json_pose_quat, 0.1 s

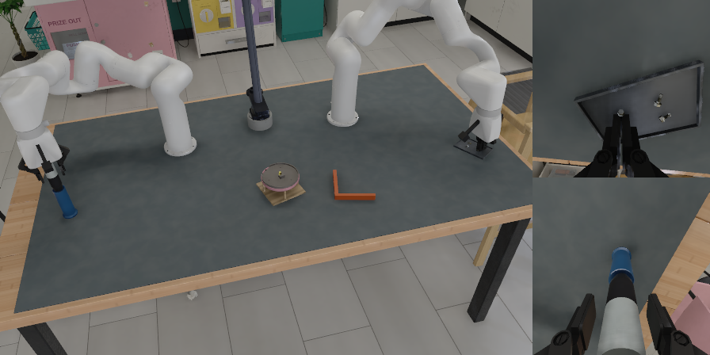R 328 -721 185, 0 0 -100, 34 -94 0, 56. L 402 734 29, -3 13 -99, -98 -20 0, 2. Camera 1552 -257 1082, -74 13 -66, 22 97 -6
{"right": {"position": [0.328, -0.721, 0.185], "rotation": [0.001, -0.985, -0.172, 0.000], "gripper": 0.056}, "left": {"position": [0.402, 0.734, 0.029], "rotation": [0.043, -0.773, 0.631, 0.054], "gripper": 0.002}}

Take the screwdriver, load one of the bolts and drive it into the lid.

{"right": {"position": [0.329, -0.721, 0.185]}, "left": {"gripper": 0.000}}
